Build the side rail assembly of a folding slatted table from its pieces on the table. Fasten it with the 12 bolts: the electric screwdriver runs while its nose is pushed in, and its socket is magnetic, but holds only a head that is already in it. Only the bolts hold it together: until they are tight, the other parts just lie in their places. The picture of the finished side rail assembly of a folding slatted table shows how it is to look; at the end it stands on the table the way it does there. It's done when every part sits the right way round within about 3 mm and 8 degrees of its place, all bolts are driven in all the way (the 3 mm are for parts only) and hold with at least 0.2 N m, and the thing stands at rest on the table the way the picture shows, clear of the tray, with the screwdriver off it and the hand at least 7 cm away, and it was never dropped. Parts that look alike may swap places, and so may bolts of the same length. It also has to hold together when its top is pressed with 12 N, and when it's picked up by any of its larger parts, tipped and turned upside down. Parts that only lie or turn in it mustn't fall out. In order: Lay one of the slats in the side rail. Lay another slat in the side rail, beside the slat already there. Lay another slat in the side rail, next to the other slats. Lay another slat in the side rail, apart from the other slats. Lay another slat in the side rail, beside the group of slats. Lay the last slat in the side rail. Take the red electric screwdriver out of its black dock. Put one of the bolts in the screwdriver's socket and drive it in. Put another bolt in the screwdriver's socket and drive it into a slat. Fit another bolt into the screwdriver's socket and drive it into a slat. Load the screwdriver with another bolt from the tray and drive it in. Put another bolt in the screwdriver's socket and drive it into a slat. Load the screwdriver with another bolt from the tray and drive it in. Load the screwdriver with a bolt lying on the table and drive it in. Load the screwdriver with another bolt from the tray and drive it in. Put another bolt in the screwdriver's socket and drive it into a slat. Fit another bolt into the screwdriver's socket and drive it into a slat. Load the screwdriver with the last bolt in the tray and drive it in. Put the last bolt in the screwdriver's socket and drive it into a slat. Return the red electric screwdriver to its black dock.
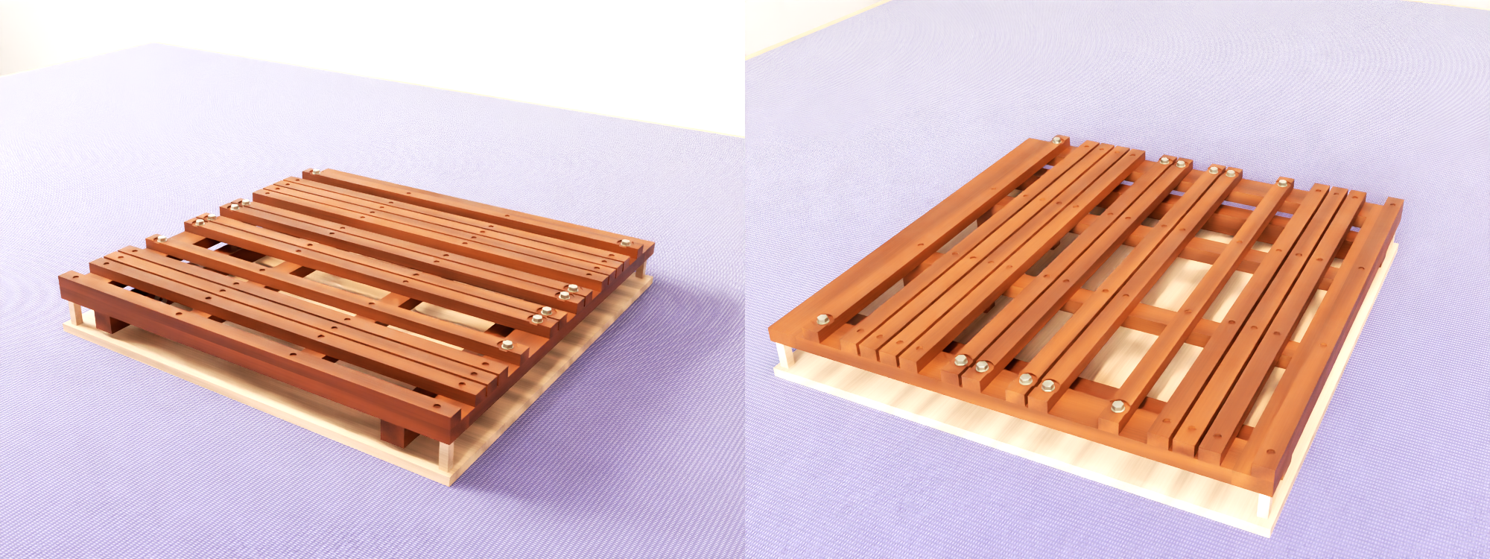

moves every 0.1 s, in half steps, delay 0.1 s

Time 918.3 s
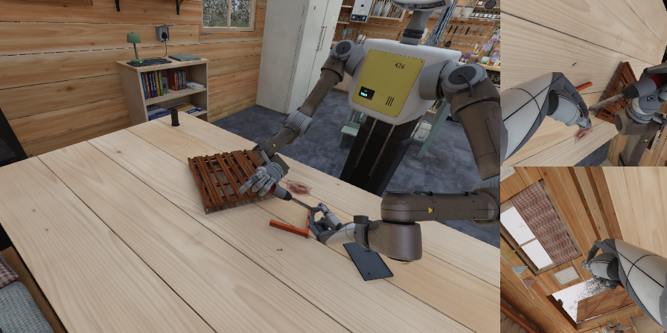C535 R517584366510422438436542436000t525582621i525584601m506544576r488537570e565604492 L558621371472503596543411516000t519455623i520444623m507452568r489453560e667582358

Lt502492497i501507497
Lt502491496i501508496
Lm500499499r500499499
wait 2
Lt502493497i501506497
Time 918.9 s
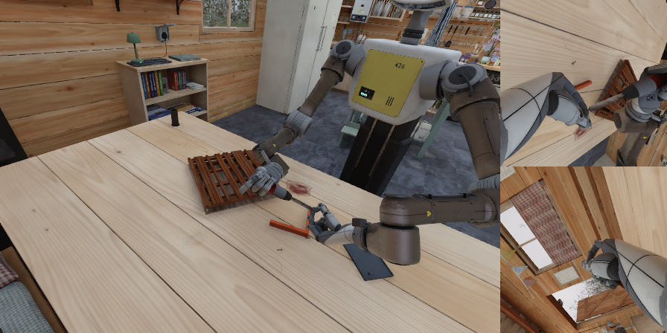C535 R517584366510422438436542436000t525582621i525584601m506544576r488537570e565604492 L558621371472503596542411515000t519455623i520444623m507451568r489453560e667582358

Lt502494497i501505497
L505498503t502495498i501504498
Lt502496498i501503498m500501501r500501501
L506500501i500503499m500501502r500501502
L508500502t501497499m500501503
L510502503t501497499i500502499m500500503r500501502
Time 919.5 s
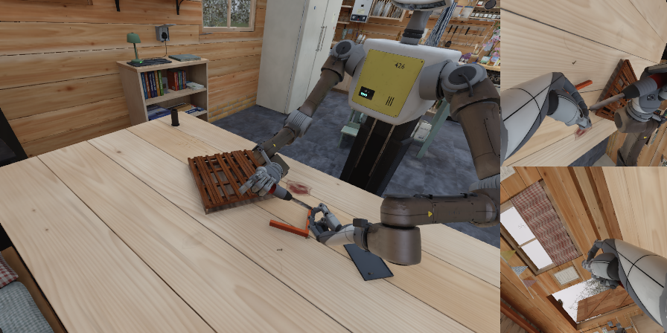C535 R517584366510422438436542436000t525582621i525584601m506544576r488537570e565604492 L559621371472503596542411515000t519455623i520443623m507452570r489454562e668582358

L510502503t501497499m500500503r500501502
L511502502t501497499r500501502
L512502503m500500502r500500502
L511502502
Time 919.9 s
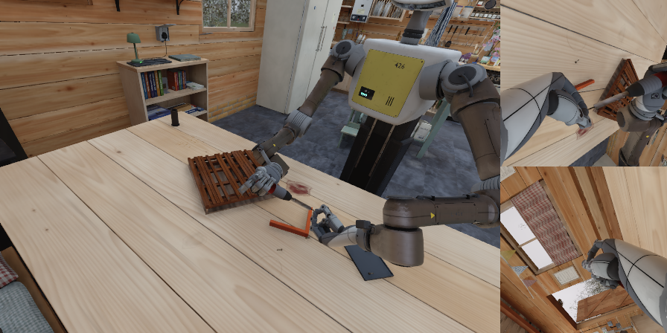C535 R517584366511422438436542436000t525582621i525584601m506544576r488537570e565604492 L562622371472503596542411515000t519454623i520444623m507452573r489455565e670583358

Lr500500501
Lm499500501
hold
hold
Lm500500501r500500501
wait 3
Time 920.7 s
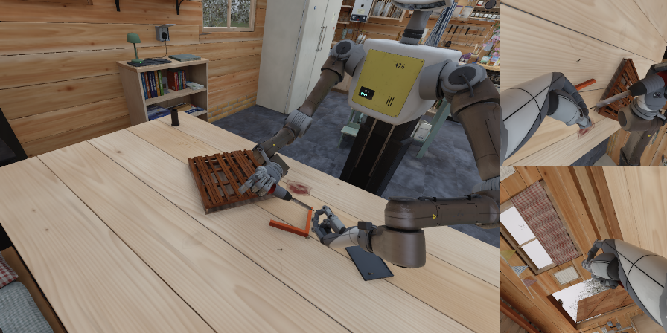C535 R517584366511422438436542436000t525582621i525584601m506544576r488537570e565604492 L562623371472503596542411515000t519454623i520444623m507453574r489455566e670583358

Lt500498499
hold
hold
hold
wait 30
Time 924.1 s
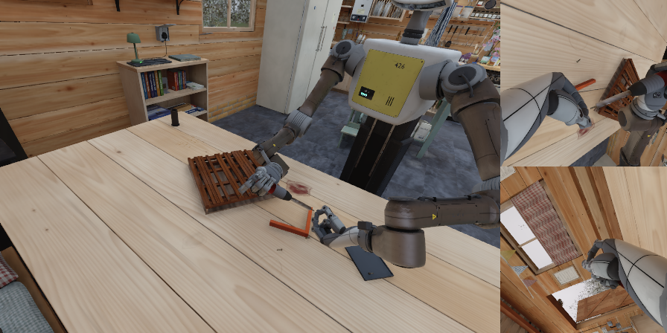C535 R517584366511422438436542436000t525582621i525584601m506544576r488537570e565604492 L562623371472503596542411515000t519454623i520444623m507453574r489455566e670583358

hold
hold
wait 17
R490490506
R474482508e486484492
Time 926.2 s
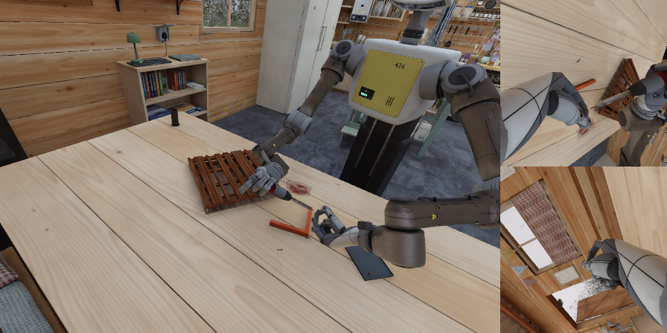C535 R517584366511422438436542436000t525582621i525584601m506544576r488537570e564604492 L562623371472503596542411515000t519454623i520444623m507453574r489455566e670583358

R474474517502496508500 L502500508495502501500
R485472528504494516500e467494524 L504502512486504503500
R508478537507490523500 L506502513476506504500e506486490
R531488537507488527500e480510542 L508500514467508504500
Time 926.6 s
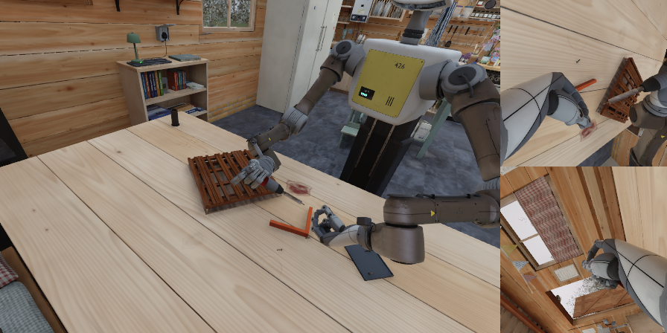C535 R514580370521426437434537434000t525582621i525584601m506544576r488537570e558603498 L563624372475511596545413522000t519454623i520443623m507453574r489455566e672581357

R542494535507488532500 L506498513464510506500
R547498530507488532500e488510535 L506498513464512506500
R545498529508488533500 L504500512464512506500
R545498529508486533500 L503500514462510505500
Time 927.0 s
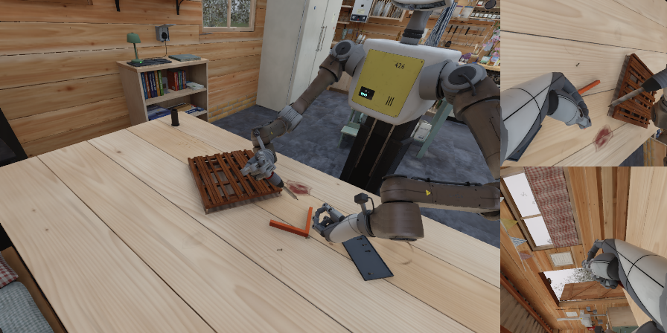C535 R524580376543436436433525430000t525582621i525584601m506544576r488537570e555606507 L564626374482536592550423540000t519454623i520443623m507453574r489455566e675577354

R544494531507486532500 L504498516461510507500
R546492532506486534500 L506498517464510506500
R547494530507486535500 L507500516464510506500
R545496529508486533500 L504500516464510506500
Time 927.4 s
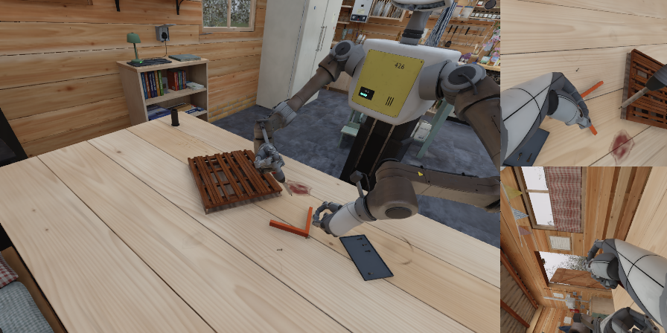C535 R533580382560450438435514426000t525582621i525584601m506544576r488537570e550605514 L565627375486556581556437553000t519454623i520443623m507453574r489455566e676575353

R545496529508486533500 L504502516464510506500
R544496531507486535500 L506502517464510506500
R547496530507488535500i500494498 L506502517464512506500
R548496529507488532500e461460526 L506502517464512506500
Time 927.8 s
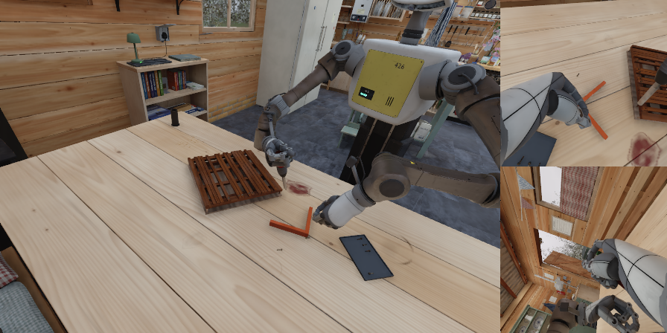C535 R545581389577472442440502420000t525582621i525584601m506544576r488537570e541598524 L566628378489578562564458564000t519454623i520443623m507453574r489455566e678574353

R546498528507486532500 L508502519464510506500
R545502529508486533500 L508504519464510506500
R544510528507486535500 L506504517464510506500
R540518526508486533500 L505504519464510506500
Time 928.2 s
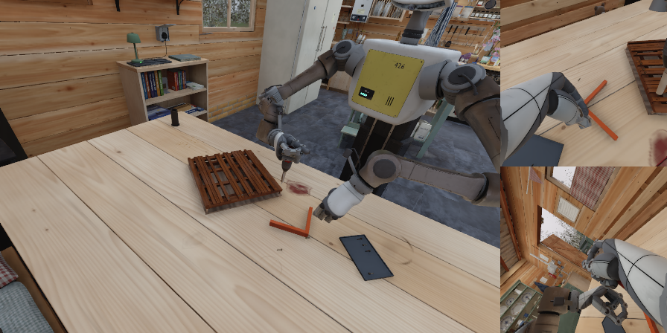C535 R555583394586493449449493414000t525582620i525584601m506544576r488537570e533589529 L567630380489591539570479568000t519454623i520443623m507453574r489455566e678577354

R531532518507490527500 L507504520464512506500
R521544512505492519500 L508506519464512506500
R510540506503496511500 L507506516469508505500
R505526503501498505500 L506506513477506503500
